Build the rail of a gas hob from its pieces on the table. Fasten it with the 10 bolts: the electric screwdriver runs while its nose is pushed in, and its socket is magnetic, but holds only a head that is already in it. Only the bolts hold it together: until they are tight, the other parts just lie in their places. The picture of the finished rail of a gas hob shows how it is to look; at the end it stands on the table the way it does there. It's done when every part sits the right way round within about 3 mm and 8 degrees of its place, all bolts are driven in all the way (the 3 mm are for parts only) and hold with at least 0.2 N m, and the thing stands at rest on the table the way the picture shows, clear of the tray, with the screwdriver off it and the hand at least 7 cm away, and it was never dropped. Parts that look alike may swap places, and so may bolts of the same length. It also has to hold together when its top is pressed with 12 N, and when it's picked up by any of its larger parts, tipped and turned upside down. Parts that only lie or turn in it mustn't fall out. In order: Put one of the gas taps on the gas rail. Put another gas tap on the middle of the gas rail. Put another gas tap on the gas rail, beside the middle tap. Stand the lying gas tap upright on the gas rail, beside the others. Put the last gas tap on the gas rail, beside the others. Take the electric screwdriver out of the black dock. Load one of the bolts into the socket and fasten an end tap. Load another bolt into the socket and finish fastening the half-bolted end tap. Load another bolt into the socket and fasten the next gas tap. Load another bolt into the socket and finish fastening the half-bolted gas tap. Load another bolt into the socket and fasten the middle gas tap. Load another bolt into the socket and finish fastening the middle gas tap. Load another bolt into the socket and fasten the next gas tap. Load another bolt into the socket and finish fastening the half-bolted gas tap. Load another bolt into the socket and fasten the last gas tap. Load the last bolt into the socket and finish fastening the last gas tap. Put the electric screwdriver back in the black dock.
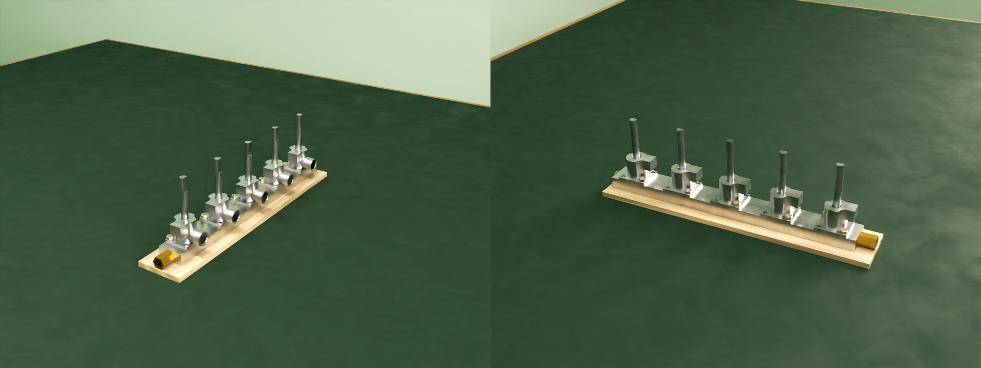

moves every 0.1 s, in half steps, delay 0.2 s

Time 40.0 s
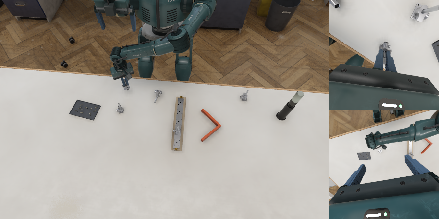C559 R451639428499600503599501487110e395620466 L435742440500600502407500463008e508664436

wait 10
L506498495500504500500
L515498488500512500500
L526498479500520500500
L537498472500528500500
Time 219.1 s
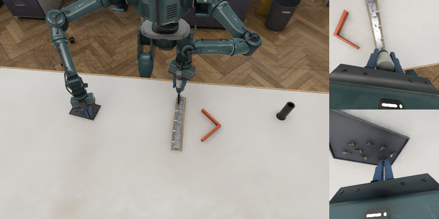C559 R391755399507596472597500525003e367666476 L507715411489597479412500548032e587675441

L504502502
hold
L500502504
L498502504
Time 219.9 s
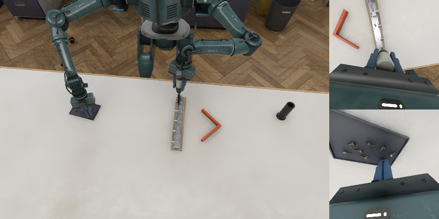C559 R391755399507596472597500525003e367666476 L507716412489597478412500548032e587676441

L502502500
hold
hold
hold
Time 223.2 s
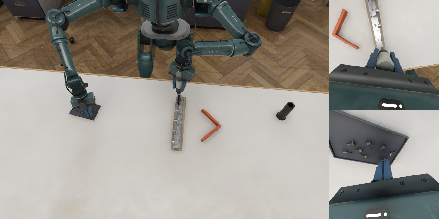C559 R391753399507596472597500524003e367665476 L507717411489597479412500548032e587676441

R556486496521526504500 L500512500
R562490497523528503500
R564490497520530502500e542490449 L500510500
R562488497520530500500 Le500504502
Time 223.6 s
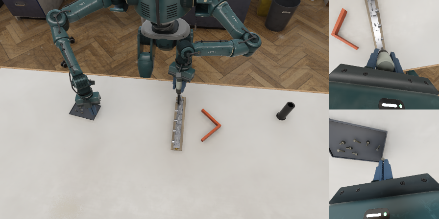C559 R401748398501599483600501509003e370662470 L507718411489597479412500548032e587677441

R562488497522528497500
R566490496522528497500 L500510500
R564496499522528495500 L502512500
R566488498522530495500
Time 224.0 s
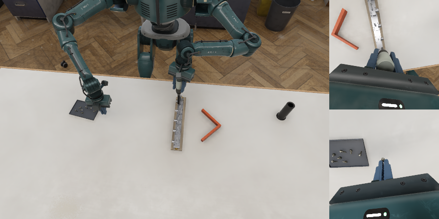C559 R415745397499600499599501487003e381660459 L507718411489597478412500548032e587677441

R566488498521530494500 L500510500
R566490496519528494500
R566490496519528492500
R568490496519530490500
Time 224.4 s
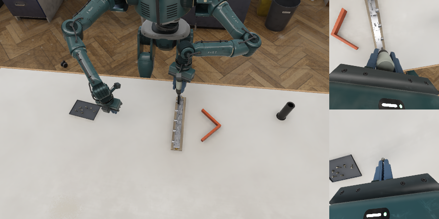C559 R430743396504599515594501465003e392662452 L507718411489597479412500548032e587677442

R568490496519530490500 L500510500
R568488494517528488500
R568488494517528486500
R568488496517530486500
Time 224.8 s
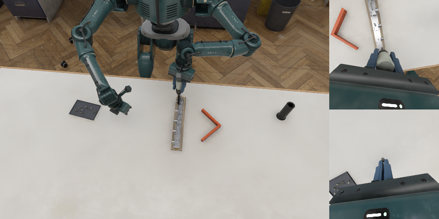C559 R444740395516595527584502445003e402666447 L507718411489597479412500547032e587677441

R570490494517530486500e539510489 L500510500
R570490494514530484500
R572486492514530484500
R572486492514528482500
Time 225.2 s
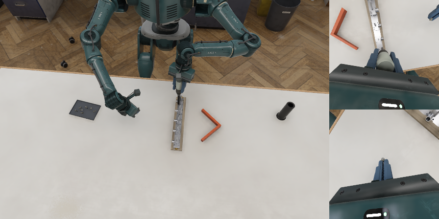C559 R461737394535588533567501426003e413670444 L507719411489597479412500547032e587678441

R569488490512528483500 L500510500
R569488490510530483500
R569486490510530481500 L500510500
R567486490508530479500e506510501
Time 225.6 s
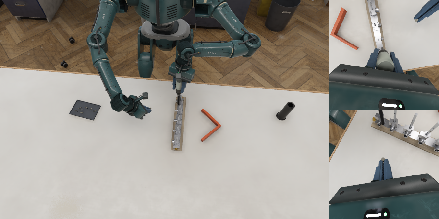C559 R475734392551580533552502415003e418673443 L507719411489597479412500548032e587678441

R569486488508530479500 L500510500
R569486488506530479500
R569488488506530479500 L500512500
R567484486506528479500
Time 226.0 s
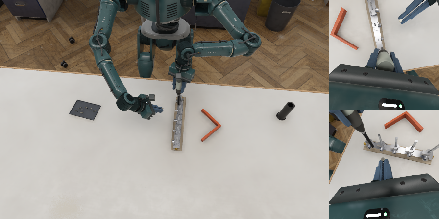C559 R489731390568569524532502405003e420675444 L507719411489597478412500547032e587677442

R567484486503528477500
R565484486502528480500e496514502
R551494488500524484500
R531508492499514490500
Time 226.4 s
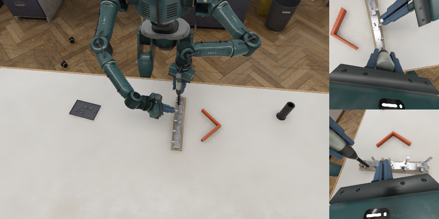C559 R504728387582556510511502401003e420680445 L507719411489597479412500547032e587677442

R515516494499508494500
R508516497
R502512500
R498510500
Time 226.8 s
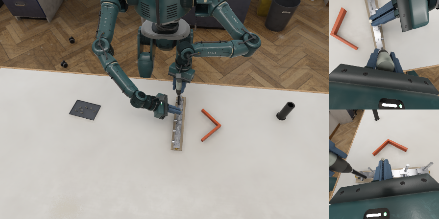C559 R510729386586550501501502400003e421683446 L507719411489597479412500547032e587677442

R498510498 L500506500
R500508498 L500498500
R500506500 L500496500
L500500500
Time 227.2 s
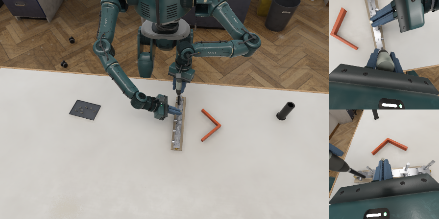C559 R510731386586550501501501400003e422685446 L507718411489597479412500547032e587677441

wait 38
L500500500
L500494498
L500484498
L500470500
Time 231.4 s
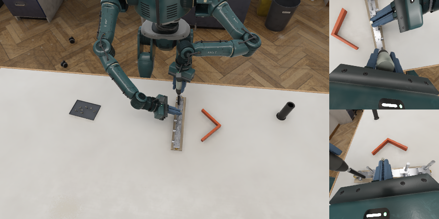C559 R510731386587550501501501400003e422685446 L507718411489597478412500548032e587677441

L500460500
L500456500
R500500500 L500446498
R496486500 L498432496
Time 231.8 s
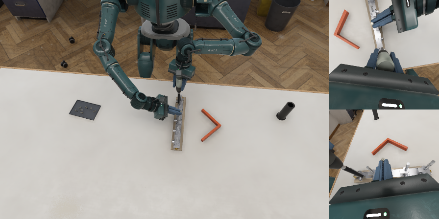C559 R510731386587550501501501400003e422685446 L507713411489597479412500548032e586675441

R484478502 L490422487500504500500
R458484503 L476430469500510500500
R440494503 L464444448500516498500
R436498501502500498500 L452460435500520498500e446468472
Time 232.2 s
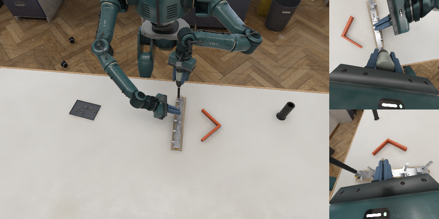C559 R508729386586551501501501400003e419683446 L506699410488597479413500549032e584669438

R442498503 L450470429500522500500
R458500503 L454476431498522500500
R474500503 L459482438498518500500
R490500501 L473496459498512500500
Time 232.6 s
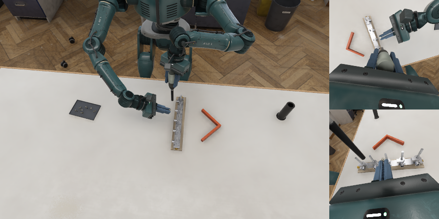C559 R495728386587550501500502400003e409683448 L497689397486597482420500561032e572662431

L488506479498508500500
L495506491
hold
hold
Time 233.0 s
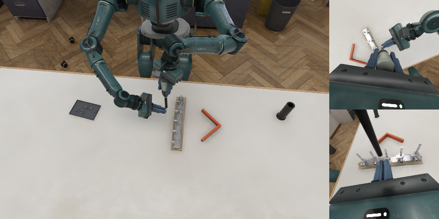C559 R492728386587550502501502400003e407683449 L491688388484597483427500569032e564660429

hold
hold
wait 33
L502502502
L502508502
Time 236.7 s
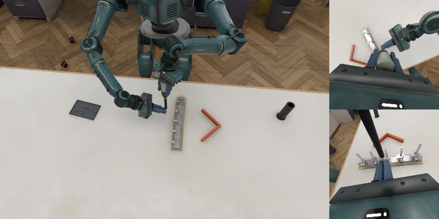C559 R492728386587550502501502400003e407683449 L491688387484597482428501569032e564661429

L502512502
R498498500 L502510502
L500508500
L500506500
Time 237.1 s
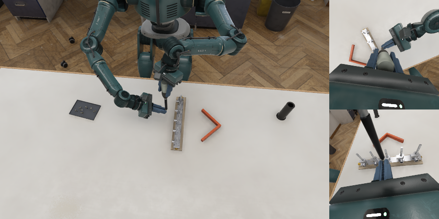C559 R492728386587550502501502400003e407683449 L491690387484597482428500569032e564662429

L500504500500490500500
L502502500500476500500
L502502500500466500500
L502502500500464500500
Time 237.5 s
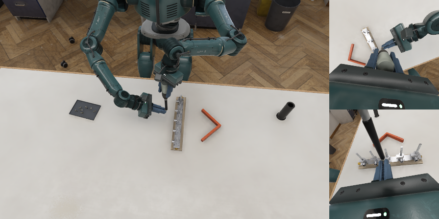C559 R492728386586550502501502400003e407683449 L491691387485597482424500565032e564662429

L502502498500464500500
L502502498500464500500
L502502500500462500500
L502502500500462500500e492494497
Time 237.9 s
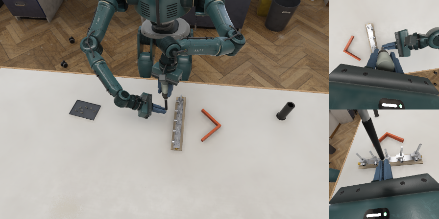C559 R492728386586551502501502400003e407683449 L491691387490597478409500542032e563662429

Re500496496 L502502500500464500500
L502502500500464500500
L502502500498462500500
L502508502500464500500
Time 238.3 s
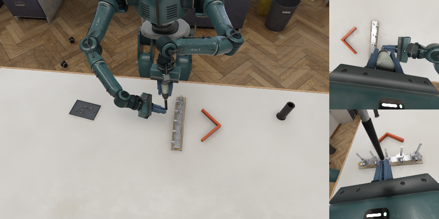C559 R492727386586550502501502400003e406683449 L491691386497597476401500515032e561661428

L502504500500464500500
L502502500500464502500e492490499
Re500500498 L502502500500464500500e494478499
L502504500500464500500e494472499
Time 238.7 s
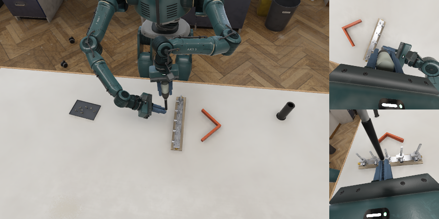C559 R492728386586551502501502400003e407682449 L492691386503597476401500487032e558660428

Re498504498 L502504500500472500500
L502498500e500488500
Re498504498
hold
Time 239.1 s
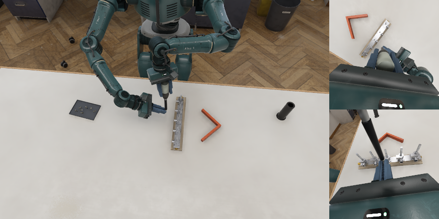C559 R492728386586550502501502400003e407682449 L492691385509597478406500465032e556656427

hold
hold
hold
hold
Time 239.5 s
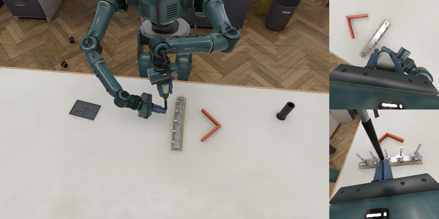C559 R492728386586550502501502400003e406682449 L492691385508597478406500465032e556656427

hold
R500498500
L498500498
L498500496e498492500
L500500496
L502500498
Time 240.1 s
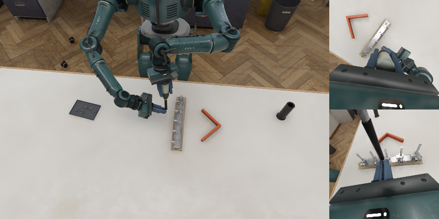C559 R492728386586550502501502400003e407682449 L492691385509597478406500465032e556655427

L504500502
L502500504
L501500506
L498500504
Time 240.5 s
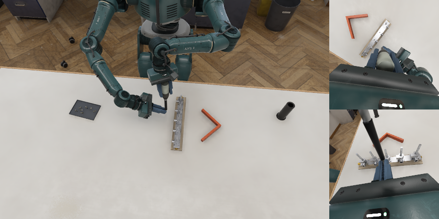C559 R492728386586550502501502400003e407682449 L492691385508597478406500465032e556655427

L496500502
L496500498
L496500496
L500500496
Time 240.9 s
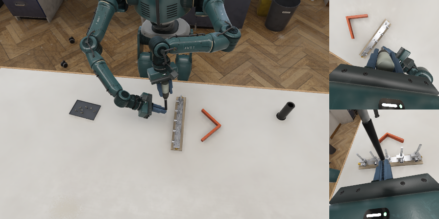C559 R492728386586550502501502400003e407682449 L492691386509597477406500465032e556655427

L502500498500504502500
L500502500498516500500
L498502502498530500500
L498502500500536500500
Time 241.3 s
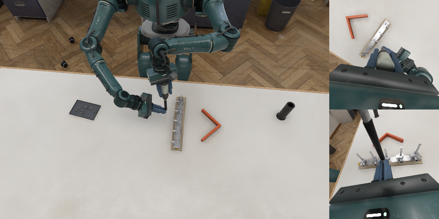C559 R492728386586550501500502400003e406682449 L492691385508597478406500466032e556655427

L498502500500538500500
L498502500500536500500
L498502500500536500500
L498502500500536500500
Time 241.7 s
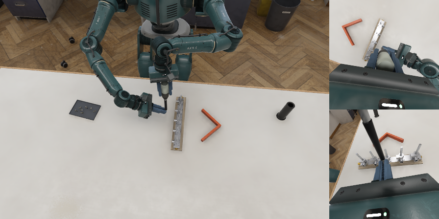C559 R492728386586551502501502400003e407682449 L492691386503597476400500491032e559656428

L498502500500536500500
L498502500500536500500
L496502500500536500500e512498503
L496500500500536500500
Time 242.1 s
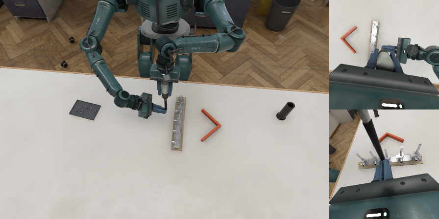C559 R492728386586550502501502400003e407682449 L491691386496597477402500518032e562657428

L498498502500536500500
L498500502500536500500
L498498502500538500500
L498498502500538500500
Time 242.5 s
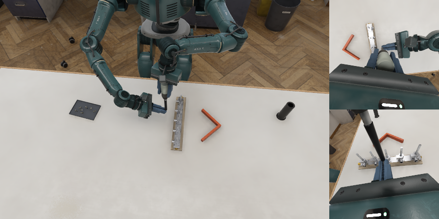C559 R492728386587550502501502400003e407682449 L491692387490597479410500544032e564657429

L498498500500532500500
L498498500500518500500
L500496500
hold
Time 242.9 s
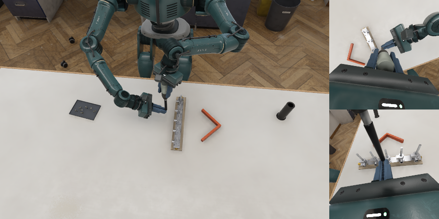C559 R492728386587550501501502400003e407682449 L491692387484597483427500568032e566658429

L500496500
hold
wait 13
R500502500500500500514
R500502500500500500507
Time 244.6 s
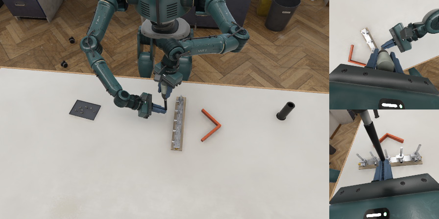C559 R492727386587550502501502400003e407682449 L491691387483597483427500569032e566658429

hold
hold
hold
hold
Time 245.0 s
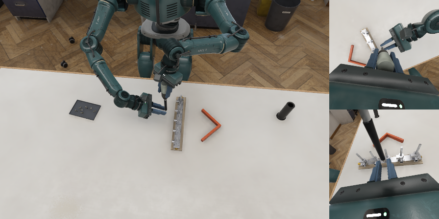C559 R492728386587550502501502400017e407682449 L491691387483597483427500569032e566658429

R498500500 L502498502
R482504500500498502500 L509488507500498500500
R460510503501496506500 L518480514500494500500
R439514511500490514500 L537484528500488500500
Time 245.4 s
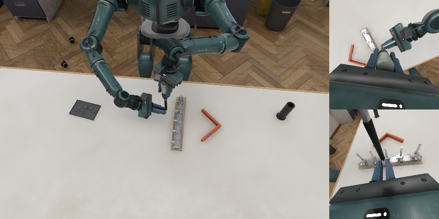C559 R491728386587550502501502400009e407682449 L491691387484597483427500569032e566658429

R428516518499484522500 L555498542500482500500
R422516521497482527500 L568506549500480500500
R420516521497480529500e474466501 L570510548500480500500
R418516522497480529500 L559526542502480500500
